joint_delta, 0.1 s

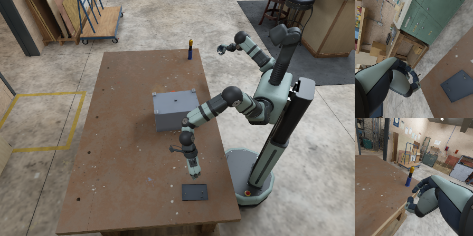R joints 121 5 -67 106 -65 35 32, 523 -479 248, 52 27 -81, 68 -71 20, 5, tips 14 26 91, 15 52 92, 5 36 62, -8 34 55. L joints 153 30 -35 90 57 -39 36, 261 620 272, -13 -15 -98, 60 -80 5, 0, tips 14 -34 90, 16 -44 91, 5 -37 58, -9 -35 51. Torso joints 720. Base. Camera 108 1111 1251, 30 -60 -75, -90 -44 0

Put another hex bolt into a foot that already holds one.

R500500500500500500500499t500500500m500500500r500500499 L505474492506485508444501t500499499i500501499m500500500r500500499 B500500500
